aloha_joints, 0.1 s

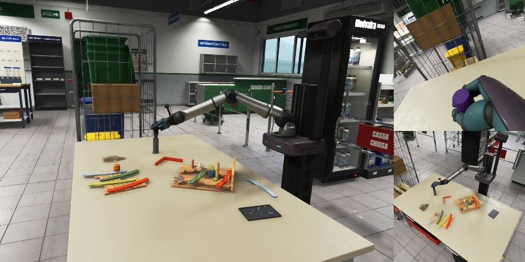R joints 32 70 6 45 92 -32 -13, 757 -493 181, 80 -30 -51, -36 -93 -1, 1, tips 17 42 122, 23 58 125, 6 58 124, -10 44 56, -22 42 51. Torso joints 642. Base. Camera 1220 1292 573, -40 -89 -22, -92 40 3
[0.555, 1.215, 0.098, 0.777, 1.611, -0.551, -0.221, 0.01, 0.017, 0.042, 0.122, 0.023, 0.058, 0.125, 0.006, 0.058, 0.124, -0.010, 0.044, 0.056, -0.022, 0.042, 0.051, 0.642, 0.000, 0.000, 0.000]

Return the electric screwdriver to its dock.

[0.553, 1.228, 0.094, 0.773, 1.602, -0.550, -0.208, 0.00, 0.017, 0.049, 0.120, 0.022, 0.054, 0.124, 0.006, 0.054, 0.122, -0.010, 0.043, 0.055, -0.021, 0.042, 0.051, 0.642, 0.000, 0.000, 0.000]
